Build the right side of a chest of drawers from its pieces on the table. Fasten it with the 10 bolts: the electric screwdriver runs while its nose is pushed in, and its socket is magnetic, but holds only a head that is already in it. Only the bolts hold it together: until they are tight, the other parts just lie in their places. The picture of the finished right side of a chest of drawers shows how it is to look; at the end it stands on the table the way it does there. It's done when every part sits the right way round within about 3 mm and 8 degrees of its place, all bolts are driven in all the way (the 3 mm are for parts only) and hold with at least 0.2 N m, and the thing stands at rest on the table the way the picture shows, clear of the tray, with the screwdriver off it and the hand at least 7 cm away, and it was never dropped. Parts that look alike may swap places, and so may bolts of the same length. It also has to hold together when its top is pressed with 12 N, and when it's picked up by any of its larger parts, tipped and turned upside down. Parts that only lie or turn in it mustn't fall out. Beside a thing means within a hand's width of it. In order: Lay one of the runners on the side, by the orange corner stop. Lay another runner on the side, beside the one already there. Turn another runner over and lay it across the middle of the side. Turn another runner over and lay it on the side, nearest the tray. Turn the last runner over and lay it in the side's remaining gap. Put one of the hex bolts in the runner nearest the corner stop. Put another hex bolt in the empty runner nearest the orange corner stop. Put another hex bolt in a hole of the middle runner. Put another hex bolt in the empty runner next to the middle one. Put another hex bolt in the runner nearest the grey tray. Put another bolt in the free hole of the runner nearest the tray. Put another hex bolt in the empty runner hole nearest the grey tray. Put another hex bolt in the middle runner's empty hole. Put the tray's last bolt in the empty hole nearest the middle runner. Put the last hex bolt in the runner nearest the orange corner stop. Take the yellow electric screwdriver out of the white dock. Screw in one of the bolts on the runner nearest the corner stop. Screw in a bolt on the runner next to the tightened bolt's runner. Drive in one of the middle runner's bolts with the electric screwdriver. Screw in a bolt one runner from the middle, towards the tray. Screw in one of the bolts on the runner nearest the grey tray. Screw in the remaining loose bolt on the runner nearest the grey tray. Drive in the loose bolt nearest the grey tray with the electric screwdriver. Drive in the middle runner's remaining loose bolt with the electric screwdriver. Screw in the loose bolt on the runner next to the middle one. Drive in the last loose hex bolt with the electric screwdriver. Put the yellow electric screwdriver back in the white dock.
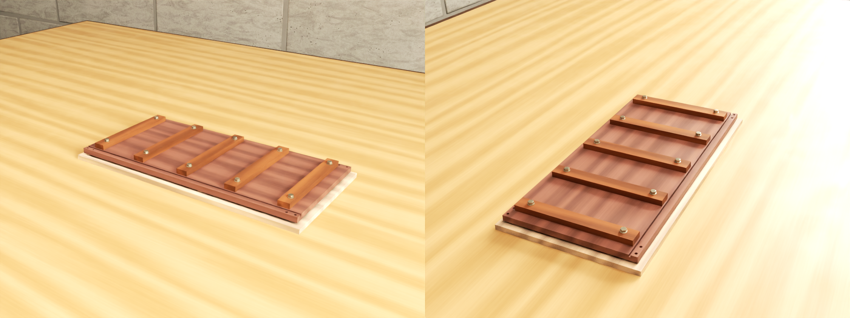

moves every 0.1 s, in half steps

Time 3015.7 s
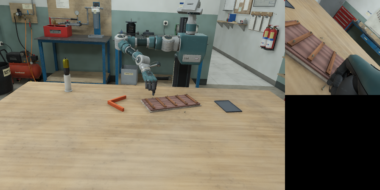C522 R519621554507598480537479410000t521544581i518548624m506544574r490540566l478539559e464561654

R498524504
hold
R502504502
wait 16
R502502502
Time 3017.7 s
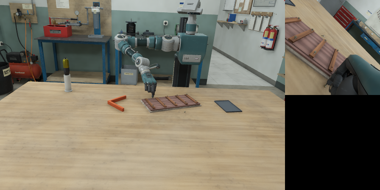C522 R519624555507598480537479409000t521544581i518548624m506544574r490540566l478539559e464562654

R502504500
R502506502
R504504504
R505504508
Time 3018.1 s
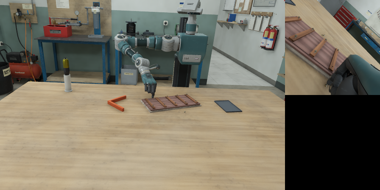C522 R519625555507598480537479410000t521544581i518548624m506544574r490540566l478539559e464562654

R503500510
R503500514
R503498516
R503500518
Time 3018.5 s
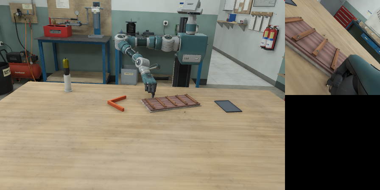C522 R519625556507598480537479409000t521544581i517548625m506544574r490540566l478539559e464561655

R503500518
R503500516
R503500516
R503500516
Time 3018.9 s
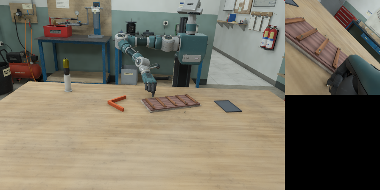C522 R519625560507598480537479409000t521544581i517548625m506544574r490540566l478539559e464560658

R503500516
R503500516
R505500516
R503500518i499500500
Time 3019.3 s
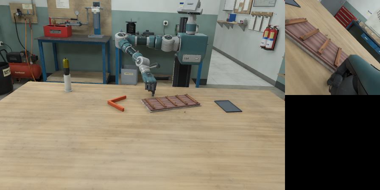C522 R519625562507598480537479410000t521544581i517548625m506544574r490540566l478539559e464559660

R503500516
R503498516
R503498516
R503498518
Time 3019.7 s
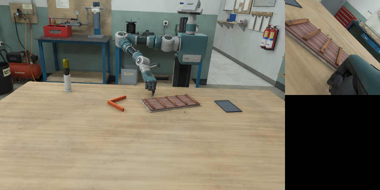C522 R520625565507598480537479409000t521544581i517548625m506544574r490540566l478539559e464557663

R503498516i500499500
R503494512
R503486508
R498476498
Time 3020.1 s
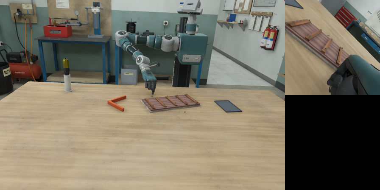C522 R520624568507598480537479409000t521544581i517547624m506544574r490540566l478539559e464556665

R491468489i500501500
R483468481e500504504
R483468481
R487478487i500499500
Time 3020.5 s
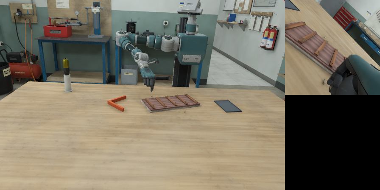C522 R517618565507598480537479409000t521544581i517548624m506544574r490540566l478539559e464557665

R496488494i500498499
Ri500499500
Ri500501500
Ri500501500
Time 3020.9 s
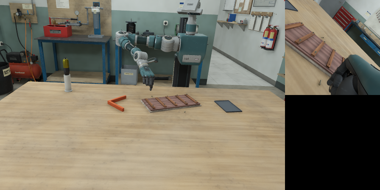C522 R516616564507598480537479409000t521544581i517548625m506544574r490540566l478539559e464556665

hold
Ri500502501
Ri500502501
hold
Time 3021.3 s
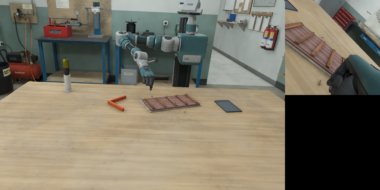C522 R516616564507598480537479409000t521544580i518547624m506544574r490540566l478539559e464556665

hold
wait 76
R510506501
R520520499
R528530498
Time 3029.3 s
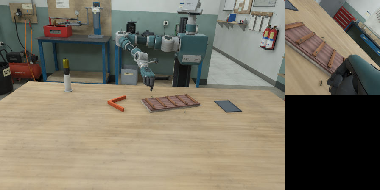C522 R517618564507598480537479409000t521544580i518547624m506544574r490540566l478539559e464557664

R530534500
R524528502
R514522503
R506516502
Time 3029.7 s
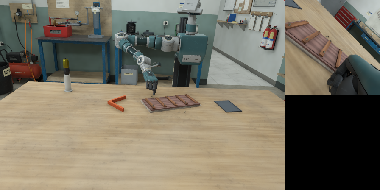C522 R521623563507598480537479409000t521544580i518547624m506544574r490540566l478539559e464559660

R502514500
R500510500
R496506498
R494502498
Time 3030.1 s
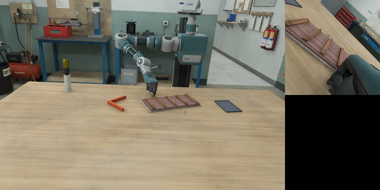C522 R521626563507598480537479410000t521544580i518547624m506544574r490540566l478539559e464560659

R492500501
R490500501i499501500
R490500499
R492500499
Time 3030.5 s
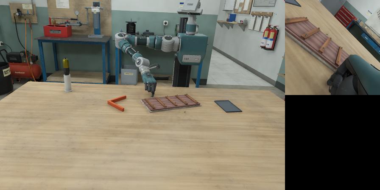C522 R519626563507598480537479409000t521544580i517546624m506544574r490540566l478539559e464559660

R494498498
R496500498
R498500496
R498500498
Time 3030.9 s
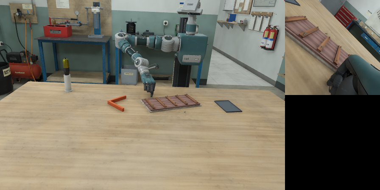C522 R518626562507598480537479409000t521544580i518546624m506544574r490540566l478539559e464559660

R496500498
R496500498
hold
Ri499503501
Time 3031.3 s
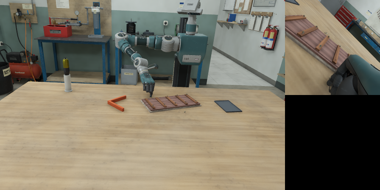C522 R517626561507598480537479409000t521544580i518546624m506544574r490540566l478539559e464559660

hold
Ri499504501
Ri499504501
Ri499504501
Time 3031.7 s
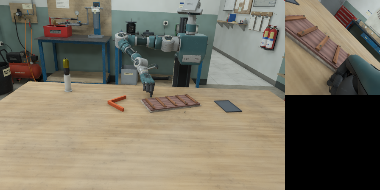C522 R517626561507598480537479409000t521544580i517546624m506544574r490540566l478539559e464559660

Ri499505502
R504498502
R504494502
R504488502
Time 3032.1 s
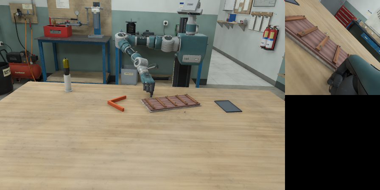C522 R517626561507598480537479409000t521544580i517550625m506544574r490540566l478539559e464559660

R500478500i500499500
R492470499i500497499
R486462497
R482458493
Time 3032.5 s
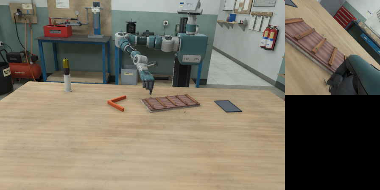C522 R516622561507598480537479409000t521544580i517548625m506544574r490540566l478539559e464558662

R483460493i500501500
R485468493
R492482497
Ri500502501
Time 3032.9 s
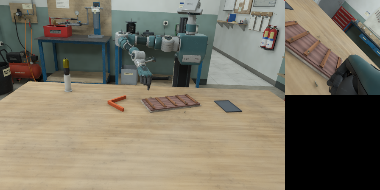C522 R512614559507598480537479409000t521544580i518546624m506544574r490540566l478539559e464557663

Ri500502501
hold
hold
R502498502i499501500
Rt500501509i498510503
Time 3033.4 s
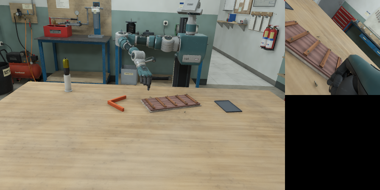C522 R512614559507598480537479409000t521544580i517548625m506544574r490540566l478539559e464557663

Rt498490531i497527504
Rt494465543i496548502
Rt495446533i499548498
Rt497453514i501533496l501500500
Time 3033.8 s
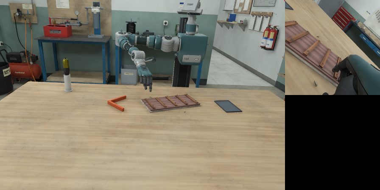C522 R512614559507598480537479409049t515505626i514594627m506544574r490540566l478539559e464557663

Rt499475500
Rt500490498i501507498
Ri500506498
hold
